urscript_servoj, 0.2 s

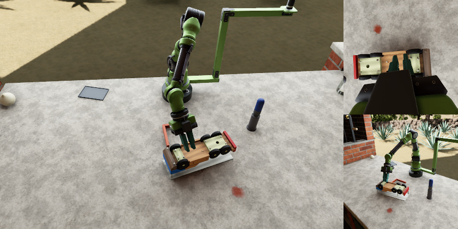R joints -26 22 -40 113 52 43 -89, 479 5 902, 50 26 -83, 37 -93 -7, 16. Camera 1060 -115 1685, -70 6 -71, 7 100 1
servoj([-0.4513, 0.3794, -0.6949, 1.9739, 0.9133, 0.7533, -1.5519])
rq_move(212)

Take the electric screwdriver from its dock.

servoj([-0.5995, 0.4254, -0.7177, 1.9325, 0.9202, 0.6429, -1.3474])
